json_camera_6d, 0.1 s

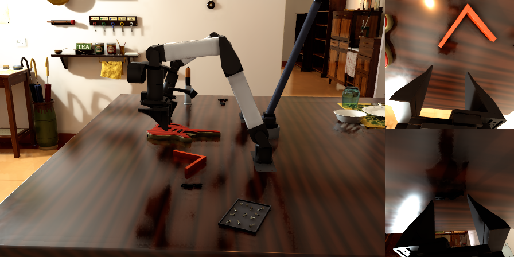R -121 -86 1979, -33 93 17, 31 28 -91, 75. L -89 -14 1358, -3 96 27, -5 26 -96, 75. Camera 1262, 1 -96 -28
{"right": {"position": [-0.121, -0.086, 1.979], "rotation": [0.891, 0.250, 0.378, 0.309, 0.275, -0.910], "gripper": 0.075}, "left": {"position": [-0.089, -0.014, 1.358], "rotation": [0.998, 0.046, -0.038, -0.049, 0.265, -0.963], "gripper": 0.075}}

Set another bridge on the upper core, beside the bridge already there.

{"right": {"position": [-0.119, -0.082, 1.980], "rotation": [0.893, 0.245, 0.377, 0.309, 0.273, -0.911], "gripper": 0.075}, "left": {"position": [-0.089, -0.014, 1.359], "rotation": [0.998, 0.046, -0.039, -0.050, 0.265, -0.963], "gripper": 0.075}}
